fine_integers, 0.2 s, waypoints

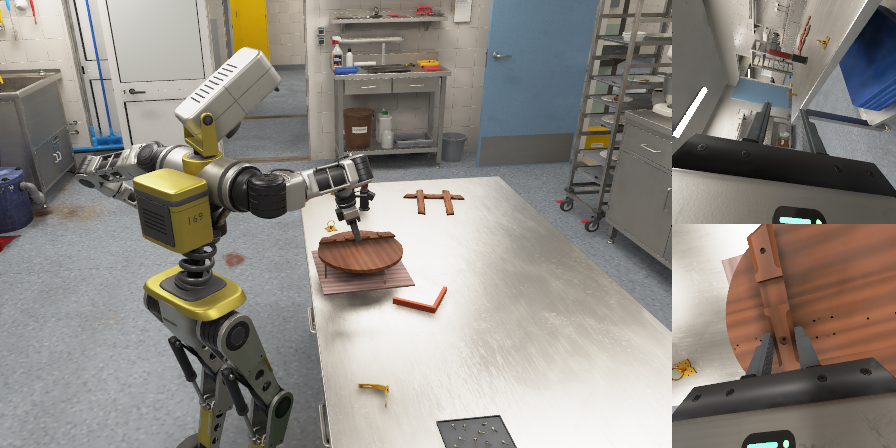R 563 -104 98, 20 -18 -96, -67 -75 0, 30. L 384 363 150, 95 -30 -4, -4 1 -100, 36. Base. Camera -797 -1111 926, 71 57 -42, 62 -78 -1
56262,-10357,9777,28234,-10777,3782,2984,38440,36319,15044,-10712,14645,-14050,3582,0,0,0

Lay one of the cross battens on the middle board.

56261,-10357,9577,28234,-10776,3785,0,38437,36319,15046,-10712,14645,-14052,3582,0,-1,2
